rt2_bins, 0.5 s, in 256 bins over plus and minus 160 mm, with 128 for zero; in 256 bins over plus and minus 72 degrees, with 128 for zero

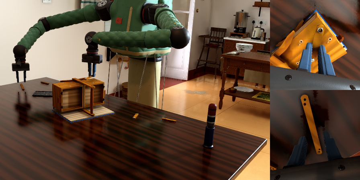R 679 -478 47, 0 0 -100, 88 -48 0, 34. L 618 143 193, 1 1 -100, -38 93 0, 13. Camera 1956 1448 631, -78 -57 -27, -60 80 5

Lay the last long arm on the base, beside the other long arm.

0 127 127 128 128 128 128 177 128 125 126 128 128 128 254
